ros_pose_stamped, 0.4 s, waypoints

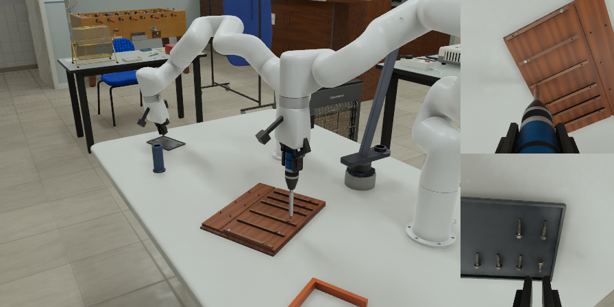R 411 -778 47, -23 -9 -97, 38 -93 0, 10. L 365 107 216, 0 0 -100, 0 -100 0, 37. Camera 1018 978 688, -44 -81 -39, -88 48 -3
right_pose: {position: {x: 0.4114, y: -0.7783, z: 0.0474}, orientation: {x: 0.974, y: 0.191, z: -0.121, w: 0.024}}
right_gripper: {position: 0.0100}
left_pose: {position: {x: 0.3654, y: 0.1068, z: 0.2162}, orientation: {x: -1.000, y: 0.001, z: -0.001, w: 0.000}}
left_gripper: {position: 0.0372}

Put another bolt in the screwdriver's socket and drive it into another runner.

right_pose: {position: {x: 0.4115, y: -0.7782, z: 0.0475}, orientation: {x: 0.974, y: 0.191, z: -0.121, w: 0.024}}
left_pose: {position: {x: 0.3651, y: 0.1071, z: 0.2125}, orientation: {x: -1.000, y: 0.001, z: -0.001, w: 0.000}}
left_gripper: {position: 0.0275}
